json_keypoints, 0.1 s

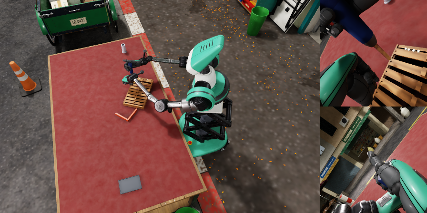R 679 -44 241, 14 99 5, 99 -14 0, 0, tips 66 95 80, 22 49 84, 5 44 81, -12 41 75, -29 49 78. L 682 -36 62, 0 0 -100, -79 61 0, 0, tips 21 -44 81, 17 -48 125, 7 -43 74, -10 -40 66, -22 -39 59. Base. Camera 129 1146 1579, 13 -55 -83, -98 -21 -2
{"right": {"points": [663.1, -162.3, 234.8, 669.4, -42.2, 240.9, 689.2, -44.9, 241.0], "thumb": [66.0, 94.9, 79.7], "index": [21.7, 48.8, 83.7], "middle": [4.8, 44.1, 81.3], "ring": [-11.5, 40.8, 75.2], "little": [-29.0, 49.0, 77.9]}, "left": {"points": [682.1, -35.7, 182.4, 674.2, -30.1, 62.3, 690.0, -42.4, 62.4], "thumb": [20.5, -44.2, 80.5], "index": [17.2, -47.9, 124.6], "middle": [6.7, -43.2, 74.2], "ring": [-10.0, -40.0, 66.0], "little": [-22.1, -39.1, 59.3]}, "base": [0.0, 0.0, 0.000]}

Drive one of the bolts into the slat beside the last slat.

{"right": {"points": [663.4, -161.2, 229.4, 669.7, -41.1, 235.0, 689.6, -43.8, 235.0], "thumb": [64.6, 96.0, 80.0], "index": [21.8, 48.4, 79.8], "middle": [4.8, 44.4, 76.4], "ring": [-11.5, 41.5, 71.6], "little": [-28.9, 48.9, 77.3]}, "left": {"points": [681.8, -35.7, 182.6, 673.9, -30.0, 62.5, 689.9, -42.4, 62.6], "thumb": [20.5, -44.3, 80.3], "index": [17.0, -48.6, 124.7], "middle": [6.7, -43.2, 74.3], "ring": [-10.0, -40.0, 66.1], "little": [-21.6, -39.1, 59.6]}, "base": [0.0, 0.1, 0.000]}
